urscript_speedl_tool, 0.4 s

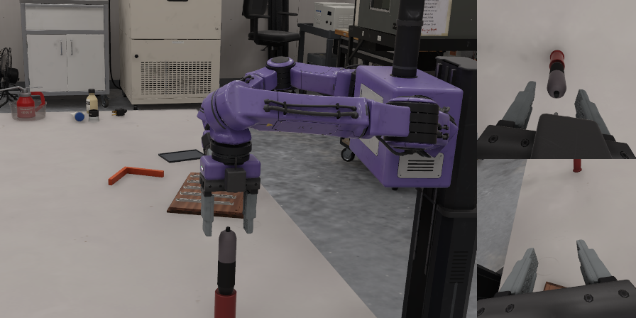R -8 526 1619, 23 53 -82, -96 1 -27, 60. L -2 443 1046, 0 100 0, -97 0 -26, 62. Base. Camera 667, 1 29 96, 100 -4 0

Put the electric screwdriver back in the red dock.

speedl(in_tool([0.000, 0.000, 0.000, 0.00, 0.00, 0.00]), a=5) # right
rq_move(94) # right
speedl(in_tool([0.002, 0.000, -0.073, 0.00, 0.00, 0.00]), a=5) # left
rq_move(87) # left
set_base([0.000, 0.000, 0.000])
